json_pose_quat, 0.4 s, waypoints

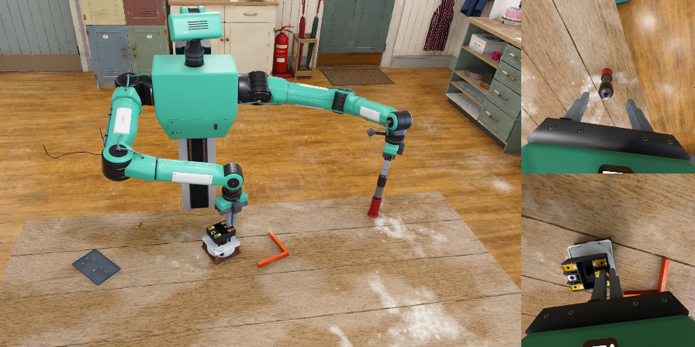R 502 99 123, 1 -2 -100, -45 89 -2, 6. L 381 730 246, 0 0 -100, -84 54 0, 70. Base. Camera 1636 -33 1166, -80 16 -58, 16 99 5
{"right": {"position": [0.502, 0.099, 0.123], "rotation": [0.000, -0.230, 0.973, -0.011], "gripper": 0.006}, "left": {"position": [0.381, 0.730, 0.246], "rotation": [0.002, 0.481, -0.877, 0.001], "gripper": 0.070}, "base": [0.000, 0.000, 0.000]}

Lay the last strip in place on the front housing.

{"right": {"position": [0.487, 0.066, 0.143], "rotation": [0.002, -0.264, 0.964, -0.012], "gripper": 0.008}}
